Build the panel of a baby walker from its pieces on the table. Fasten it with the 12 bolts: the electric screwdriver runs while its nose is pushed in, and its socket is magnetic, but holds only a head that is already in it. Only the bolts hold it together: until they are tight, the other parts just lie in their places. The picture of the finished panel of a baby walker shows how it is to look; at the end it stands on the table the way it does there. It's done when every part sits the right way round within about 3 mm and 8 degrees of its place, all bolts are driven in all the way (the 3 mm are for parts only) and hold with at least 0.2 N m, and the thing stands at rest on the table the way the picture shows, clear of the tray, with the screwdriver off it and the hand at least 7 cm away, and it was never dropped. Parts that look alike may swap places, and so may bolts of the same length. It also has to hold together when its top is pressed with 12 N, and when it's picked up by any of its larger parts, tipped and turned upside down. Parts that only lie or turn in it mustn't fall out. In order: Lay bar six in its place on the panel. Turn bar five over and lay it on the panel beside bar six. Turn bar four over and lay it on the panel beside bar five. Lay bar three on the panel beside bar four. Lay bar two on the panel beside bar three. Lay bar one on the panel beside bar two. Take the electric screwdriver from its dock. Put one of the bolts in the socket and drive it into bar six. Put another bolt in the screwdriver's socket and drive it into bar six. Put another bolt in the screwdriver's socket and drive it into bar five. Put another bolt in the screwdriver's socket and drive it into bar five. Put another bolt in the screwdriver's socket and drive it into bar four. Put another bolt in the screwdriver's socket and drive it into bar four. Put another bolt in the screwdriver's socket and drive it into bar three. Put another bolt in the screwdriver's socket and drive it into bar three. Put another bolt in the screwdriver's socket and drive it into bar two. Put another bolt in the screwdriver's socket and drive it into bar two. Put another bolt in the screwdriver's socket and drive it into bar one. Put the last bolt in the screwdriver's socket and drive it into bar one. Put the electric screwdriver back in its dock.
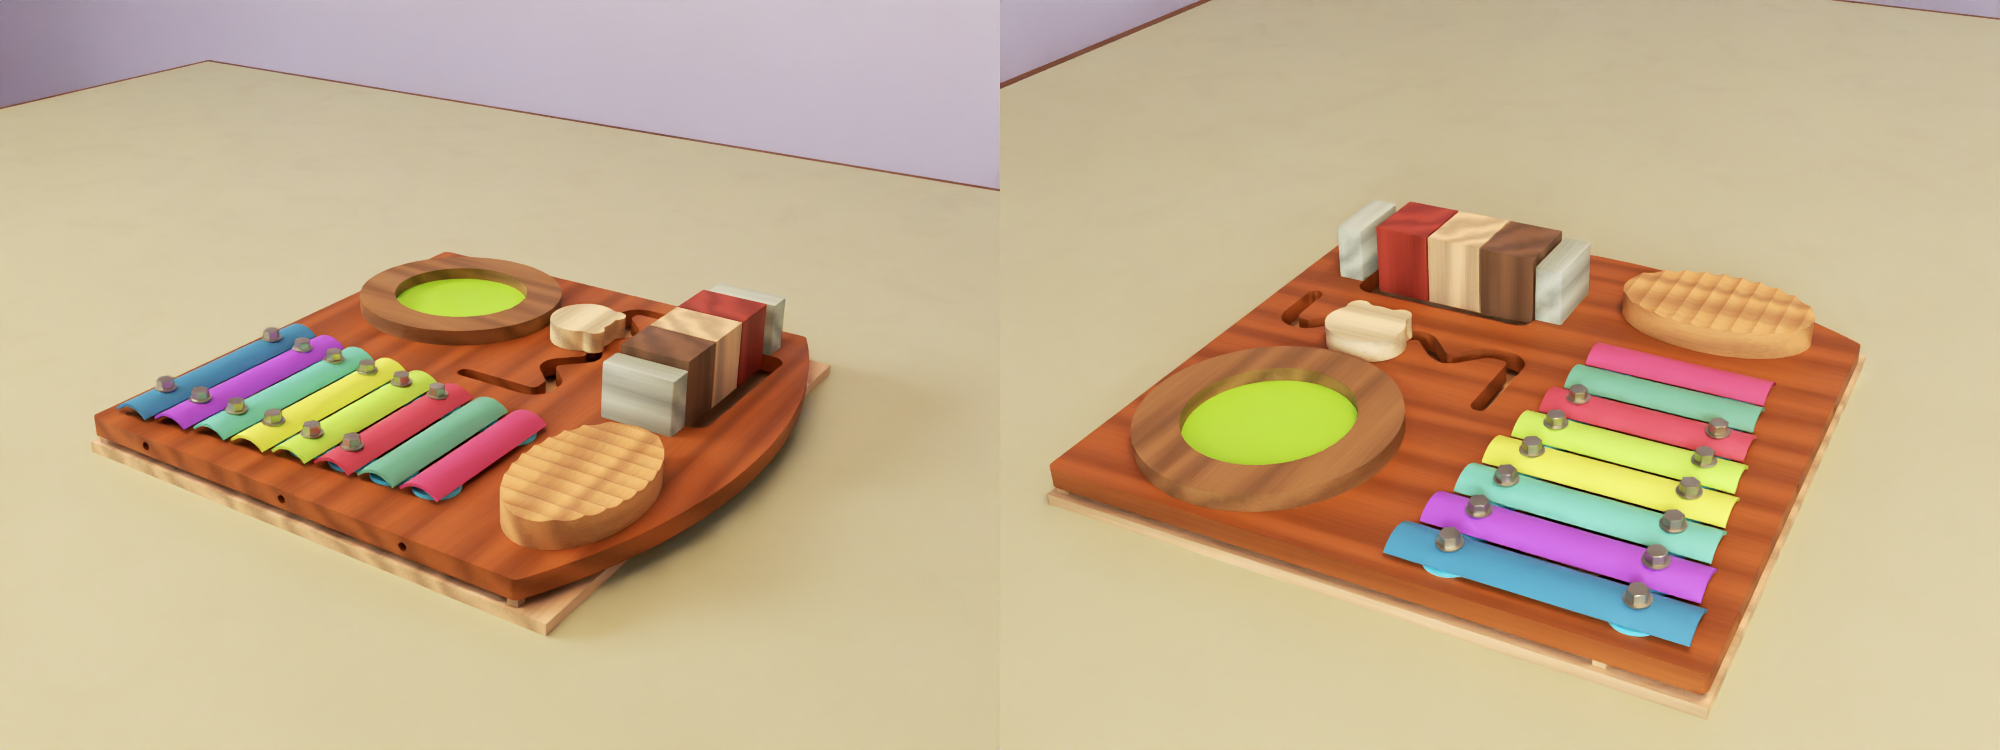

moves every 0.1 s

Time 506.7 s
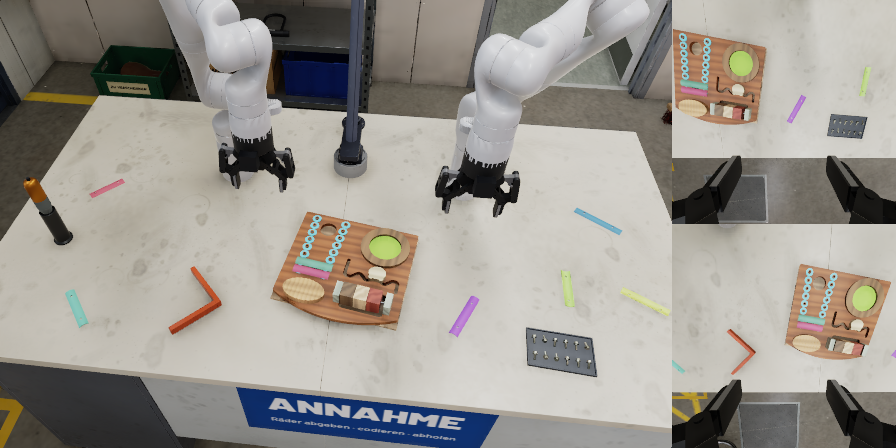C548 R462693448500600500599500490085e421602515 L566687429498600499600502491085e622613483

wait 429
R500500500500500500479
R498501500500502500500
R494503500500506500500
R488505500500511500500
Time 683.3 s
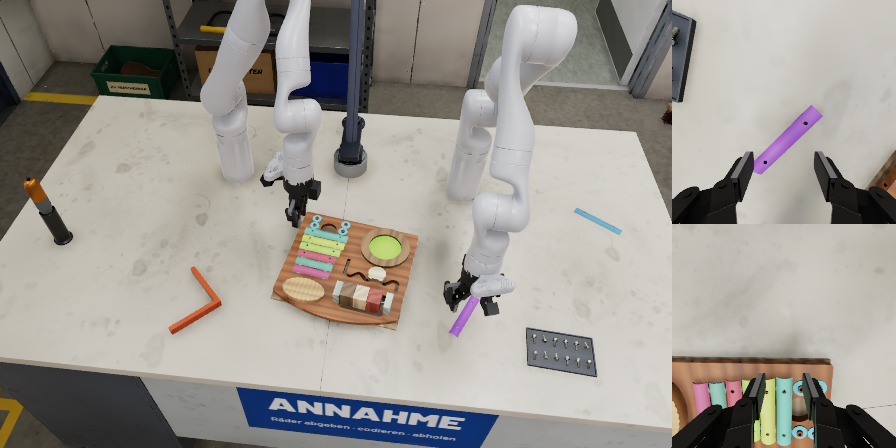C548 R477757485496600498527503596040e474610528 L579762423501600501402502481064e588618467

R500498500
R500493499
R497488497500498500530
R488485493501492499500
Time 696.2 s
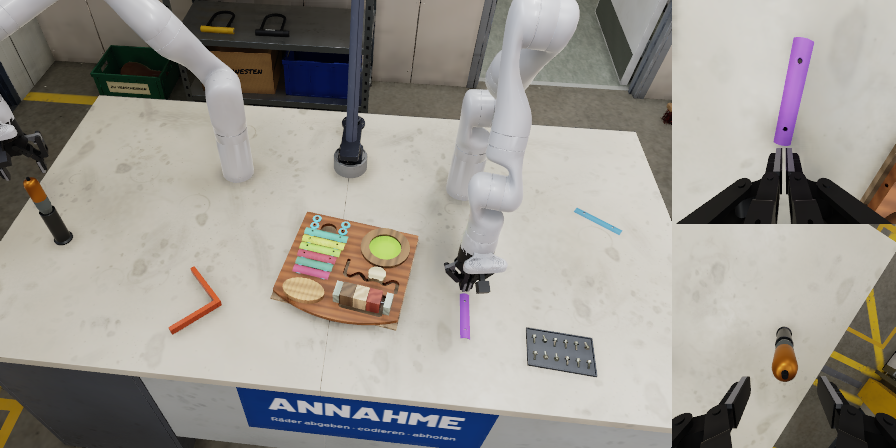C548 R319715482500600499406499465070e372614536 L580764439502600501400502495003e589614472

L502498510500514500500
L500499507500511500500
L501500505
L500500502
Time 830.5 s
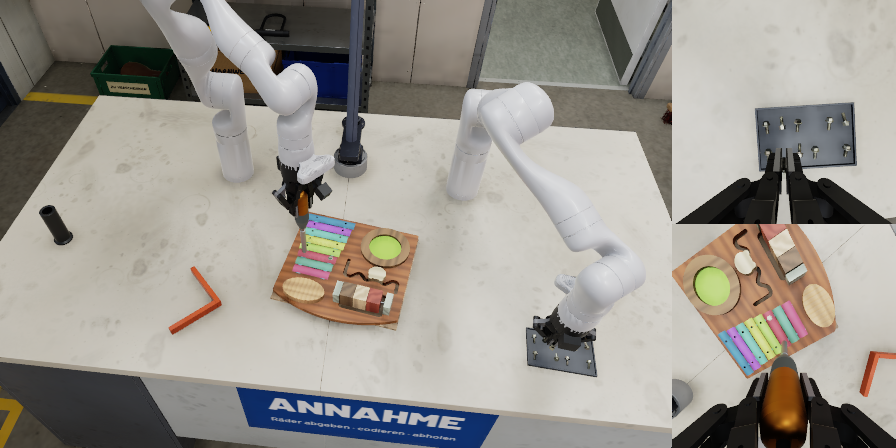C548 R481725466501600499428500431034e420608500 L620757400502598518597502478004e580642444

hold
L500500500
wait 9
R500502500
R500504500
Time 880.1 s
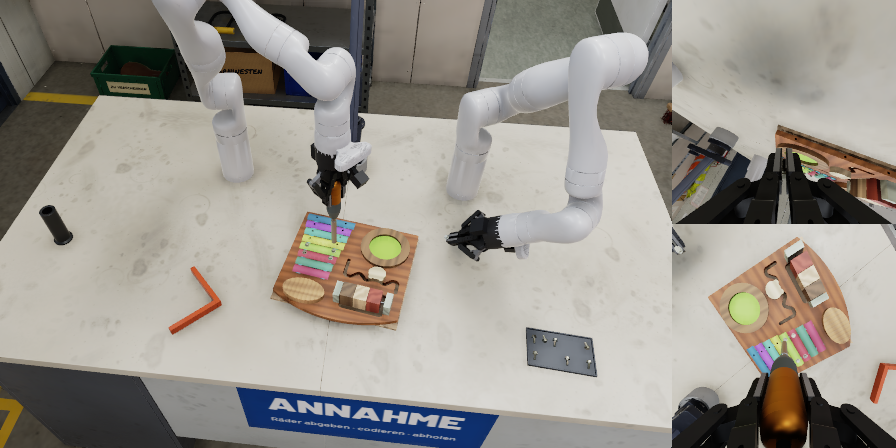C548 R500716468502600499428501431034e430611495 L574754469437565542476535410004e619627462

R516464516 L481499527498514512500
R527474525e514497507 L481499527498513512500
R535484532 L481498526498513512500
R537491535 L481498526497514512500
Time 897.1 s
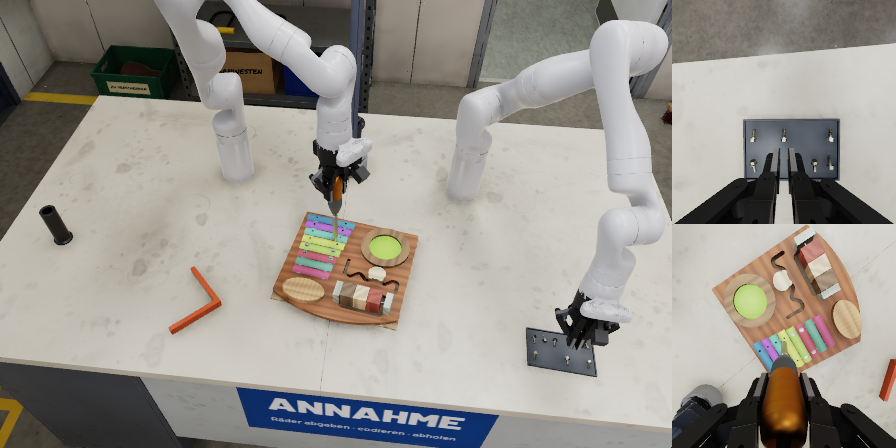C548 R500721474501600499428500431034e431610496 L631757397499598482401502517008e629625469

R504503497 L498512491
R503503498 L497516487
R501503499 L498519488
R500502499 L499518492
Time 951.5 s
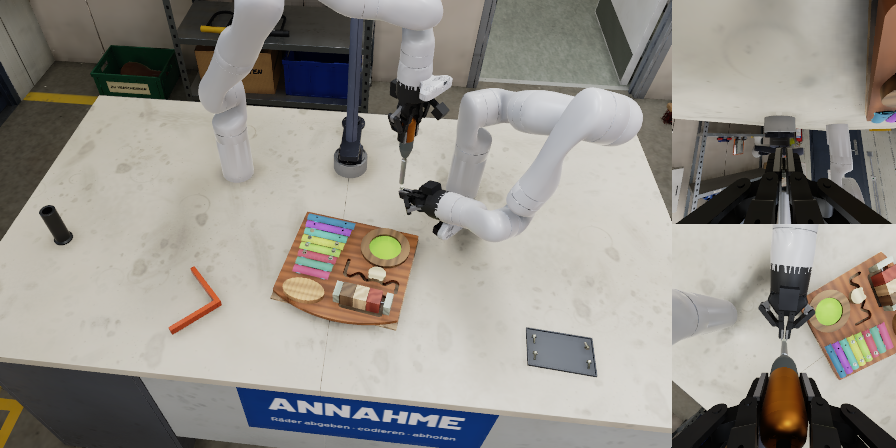C548 R544706508502600498428500430034e465616500 L547753504444541572422502438004e619645446

R501507500
R501504500
R501502500
R500503500
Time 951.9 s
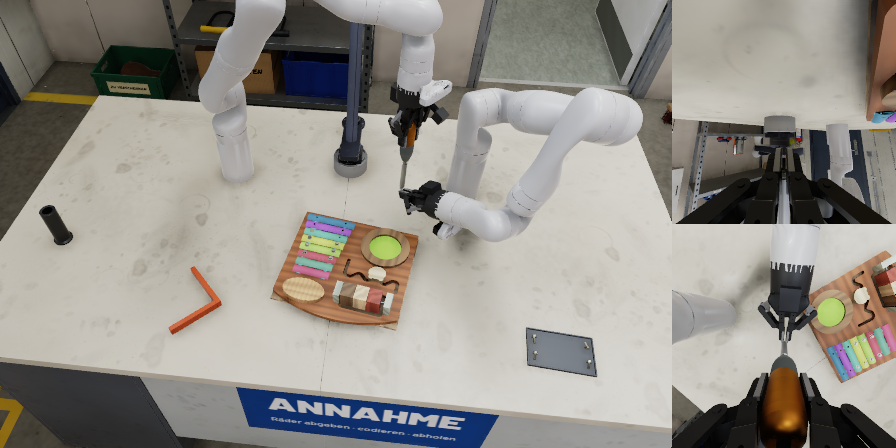C548 R544709508502600498428500430034e466616500 L547753504444541572422502437004e619645446

R500503500
R500504500
R500505500 L500498501
R499506500
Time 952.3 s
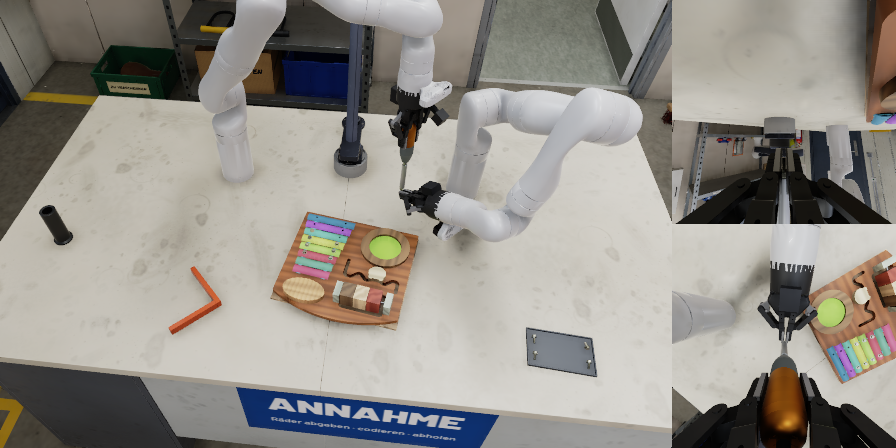C548 R544709508502600498428500431034e466616500 L547753504444542571422502437004e619645446

R499506500
hold
R500504500
hold
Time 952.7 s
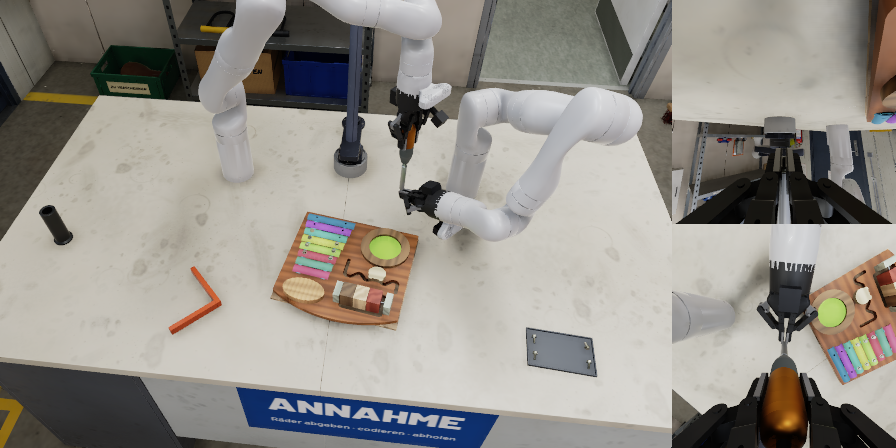C548 R544711508502600498428500430034e466616500 L547753504444542571422502438004e619645446

hold
hold
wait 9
R499501500
R499500500 L500499500500500500514
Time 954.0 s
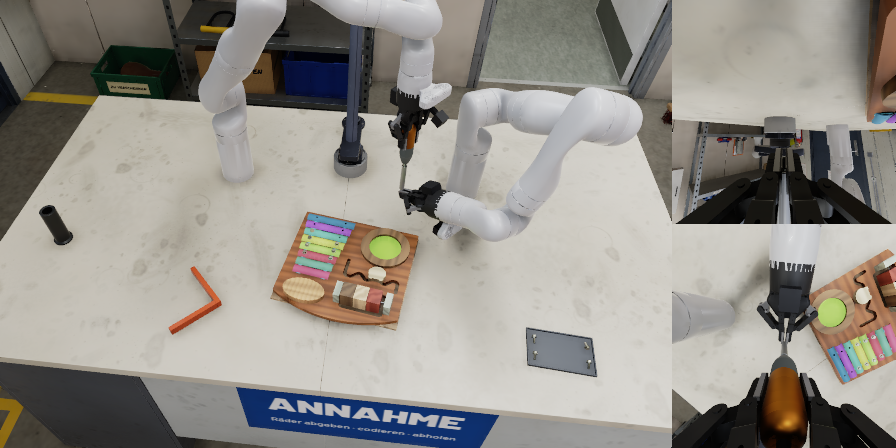C548 R544711508502600498428500430034e466616500 L547753504444542571422502438004e619645446

hold
hold
hold
R500496499 L501501498
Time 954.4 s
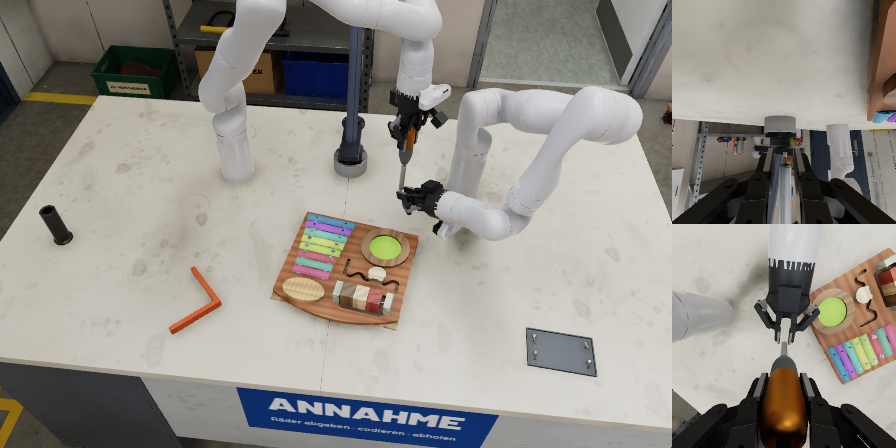C548 R544711508502600499428500430034e466616499 L547753504444542571422502438020e618644446

R499491498 L504498494
R494488495 L509495489500499500493
R481493487 L515493480501497498500e511490511
R468500479 L520493475502495496500
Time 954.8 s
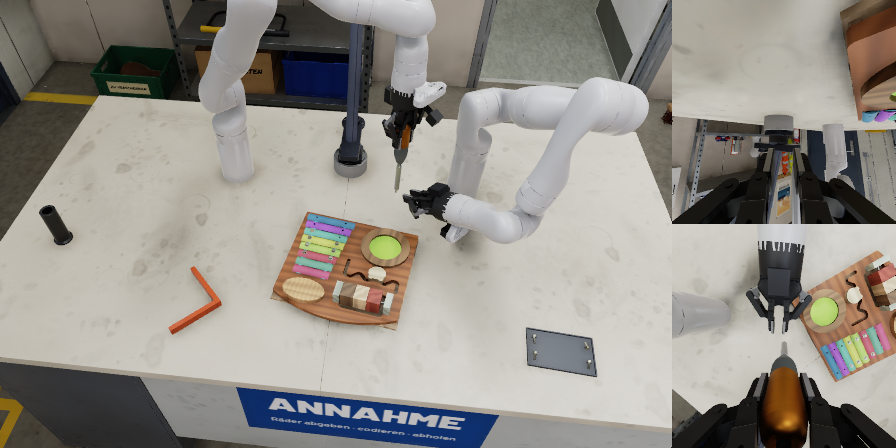C548 R539708504502600498428500430034e462615500 L552750498443543570424504435013e621641449

R460504473 L523497473503491492500
R458504472e461491497 L523501474503488490500
R457505471 L522503474503486489500
R457505472 L522502475503486489500
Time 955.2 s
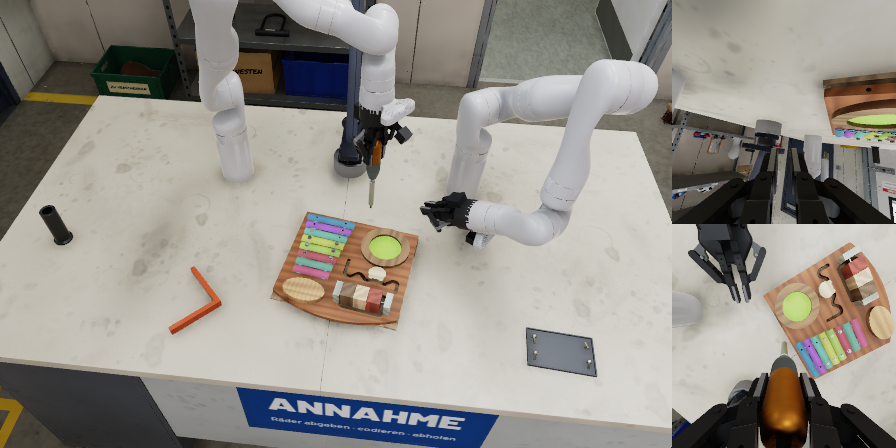C548 R521711492502600498428500430034e446610499 L562750487437548561438517423013e625636456

R458505472 L522502475504486489500
R459507473 L521502475504486489500
R464513476 L521503474503486488500
R472518482 L522502474503487488500
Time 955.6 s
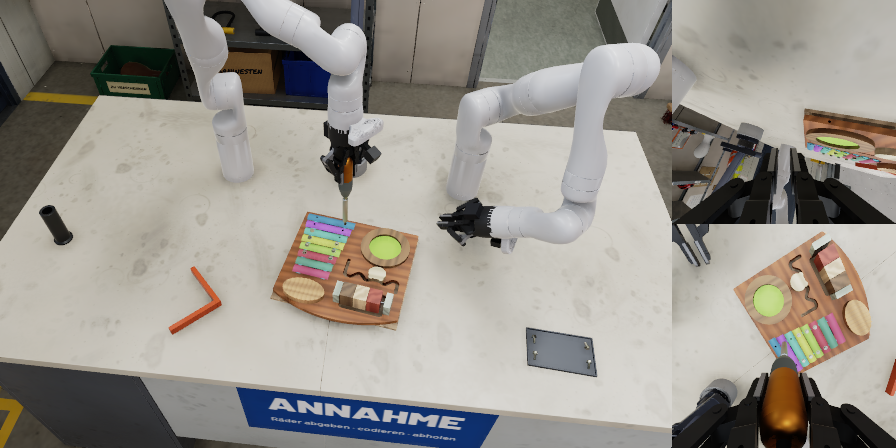C548 R505715481502600498428501430034e433608500 L571751477435556550459530414013e625631461

R485519490e493504491 L523502475504487489500
R495515497 L523503475504486489500
R500508500 L523503475503486489500
L522502475503486489500
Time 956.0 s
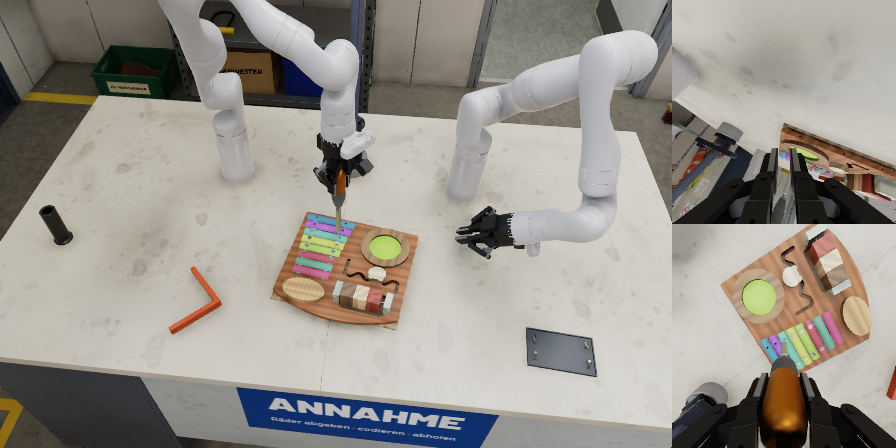C548 R502721479502600498428500430034e432609497 L581752466435564540483539410013e624627464

R500499500 L522502475503486489500
L522502476503487488500
L522502475503487488500
L522503475503486489500
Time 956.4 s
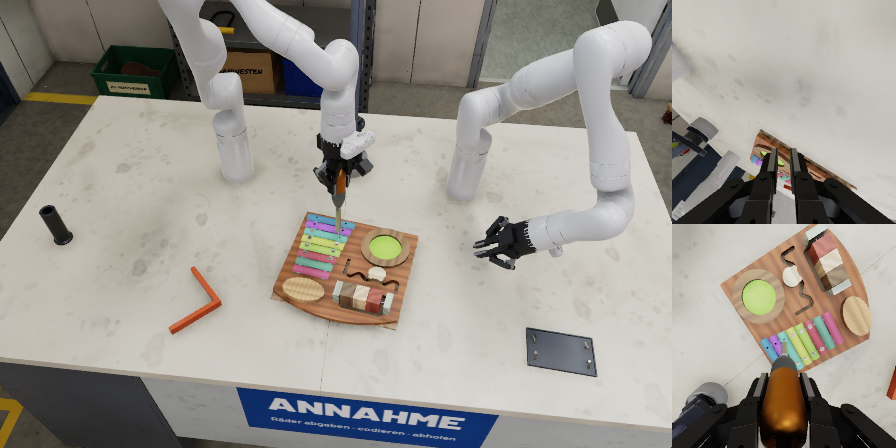C548 R502721479502600498428500430034e432609497 L591752456439573531509545411013e621624466

L523503475503486489500
L524502475503486488500
L523502475503486488500
L523502475503486489500
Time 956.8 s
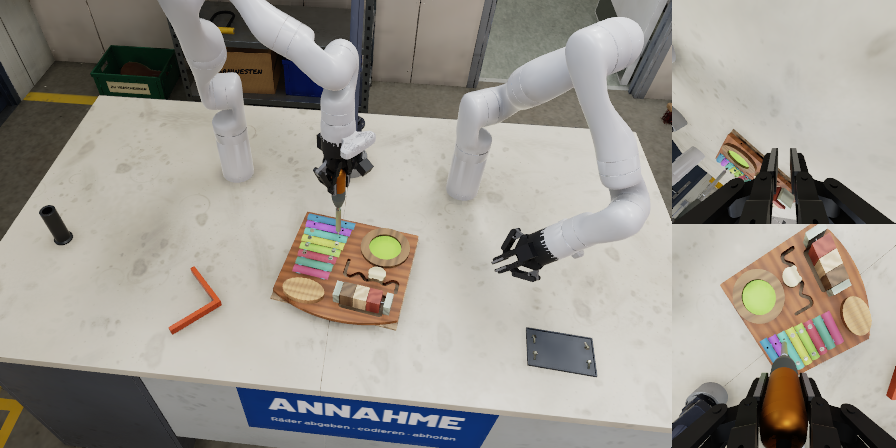C548 R502721479502600498428500430034e432609497 L599753447446581523531545417013e617623466

L523502475504487489500
L523502475504487489500
L522503475503486488500
L523503475503486488500
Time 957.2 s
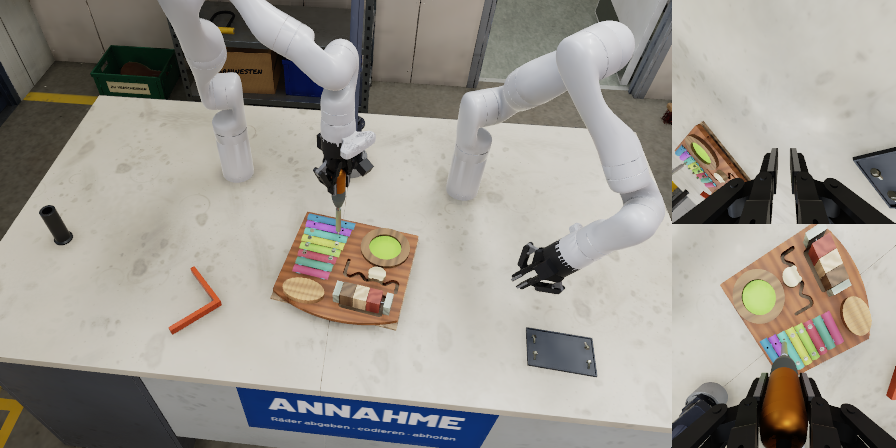C548 R502721479502600498428500430034e432609497 L610754435457589517558542430013e613624463

L522503475503486488500
L523503476503486488500
L522503475503487489500
L523503475503487489500
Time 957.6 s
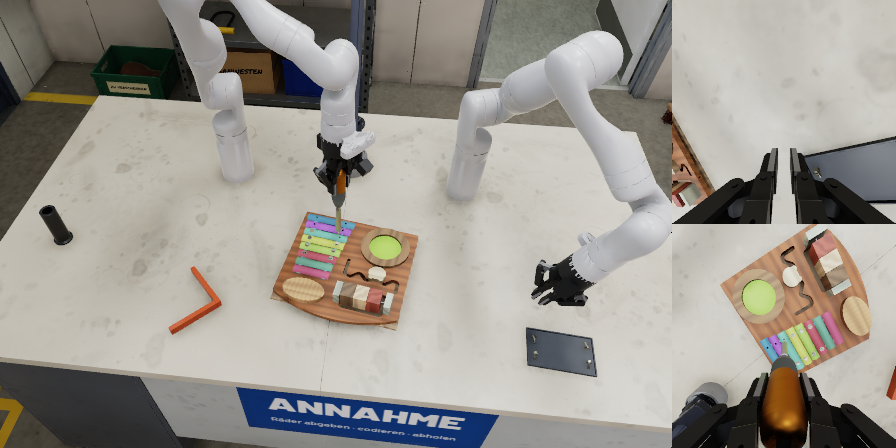C548 R502721479502600498428500430034e432609497 L620755425469594514576534445013e607626459

L523502476503486488500
L523501476503486488500
L523502476503486489500
L523502476503486489500
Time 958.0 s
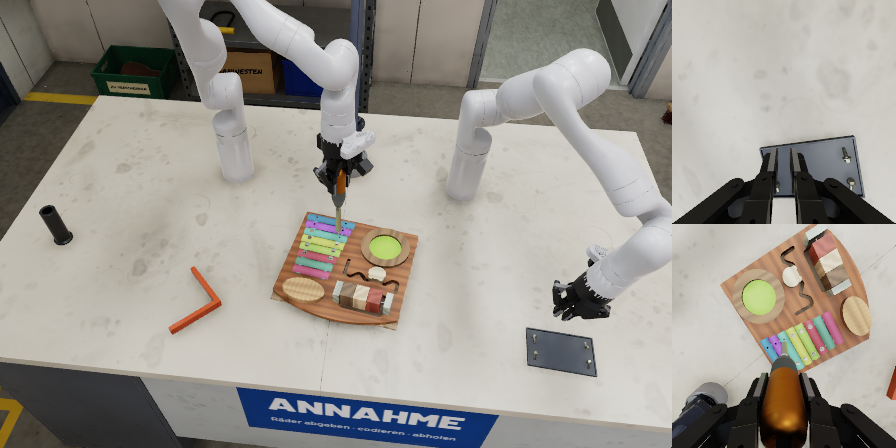C548 R502721479502600498428500430034e432609497 L630755415482597514591522464013e602631453

L523502476504487488500
L523502476504487488500
L523502476503487489500
L521502478502488490500
